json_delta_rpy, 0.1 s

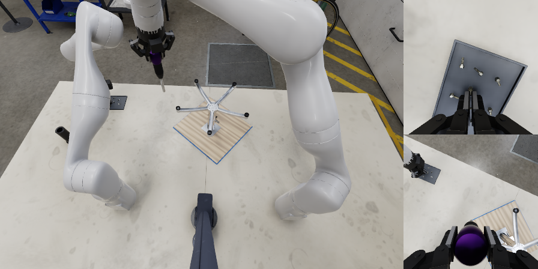R 446 189 1165, 31 15 -94, 43 -90 0, 37. L 555 540 788, 0 0 -100, 93 37 0, 2. Camera -93 4 1570, 51 3 -86, 6 -100 0

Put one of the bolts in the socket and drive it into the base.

{"right": {"position": {"x": -0.4, "y": 0.0, "z": 0.6}, "grip": 0.31}, "left": {"position": {"x": 0.2, "y": -0.3, "z": 0.9}, "grip": 0.00}}
